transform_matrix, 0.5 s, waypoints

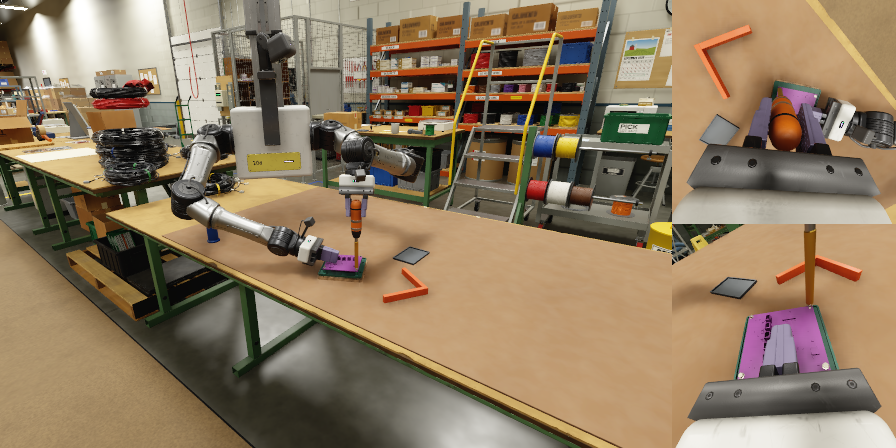R 540 174 50, 32 92 -23, 95 -33 0, 0. L 603 232 210, 31 -10 -94, -30 -95 0, 31. Base. Camera 1561 50 537, -93 12 -35, 14 99 -2
right matrix: 0.072 0.945 0.319 0.540 0.223 -0.327 0.918 0.174 0.972 0.005 -0.234 0.050; gripper: 0.000
left matrix: 0.901 -0.298 0.315 0.603 -0.282 -0.955 -0.097 0.232 0.329 -0.001 -0.944 0.210; gripper: 0.031
base: 0.000 0.000 0.000

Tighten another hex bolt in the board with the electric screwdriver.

right matrix: 0.077 0.945 0.317 0.539 0.231 -0.326 0.917 0.173 0.970 0.003 -0.244 0.047
left matrix: 0.901 -0.298 0.315 0.602 -0.281 -0.955 -0.098 0.232 0.330 0.000 -0.944 0.205; gripper: 0.000
